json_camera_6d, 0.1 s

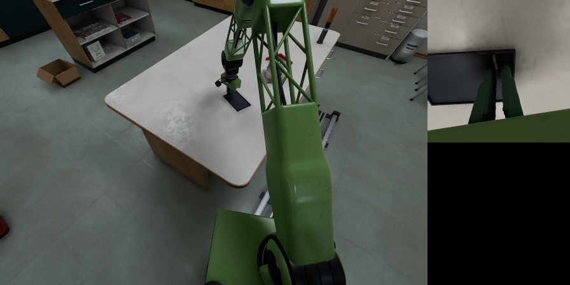R 97 -275 1077, 4 54 84, -67 -61 42, 10. Base. Head 10 55. Camera 724, 0 -57 -82
{"arm": {"position": [0.097, -0.275, 1.077], "rotation": [-0.738, 0.582, -0.343, -0.674, -0.607, 0.420], "gripper": 0.010}, "base": [0.000, 0.000, 0.000], "head": [0.174, 0.959]}

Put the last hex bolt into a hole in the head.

{"arm": {"position": [0.098, -0.281, 1.070], "rotation": [-0.738, 0.582, -0.342, -0.674, -0.608, 0.419], "gripper": 0.000}, "base": [0.000, 0.000, 0.000], "head": [0.174, 0.959]}
